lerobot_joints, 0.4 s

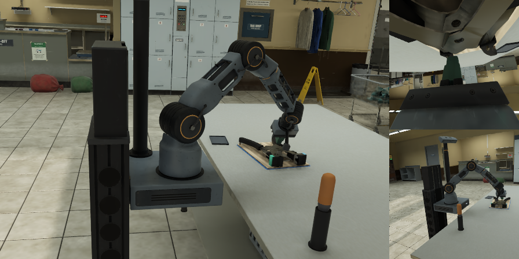R joints -20 42 95 61 42 68, 530 291 75, 4 64 -77, -100 7 0, 0. Torso joints 430. Base. Camera -151 -1150 567, 20 93 -29, 98 -20 5
{"j1.pos": -20.2, "j2.pos": 42.2, "j3.pos": 95.0, "j4.pos": 60.8, "j5.pos": 42.2, "j6.pos": 67.8, "grip.pos": 0, "t1.pos": 430.0, "forward.pos": 0.0, "left.pos": 0.0, "turn_left.pos": 0.0}

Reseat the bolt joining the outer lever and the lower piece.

{"j1.pos": -20.3, "j2.pos": 43.1, "j3.pos": 95.1, "j4.pos": 61.8, "j5.pos": 41.6, "j6.pos": 66.6, "grip.pos": 0, "t1.pos": 430.0, "forward.pos": 0.0, "left.pos": 0.0, "turn_left.pos": 0.0}
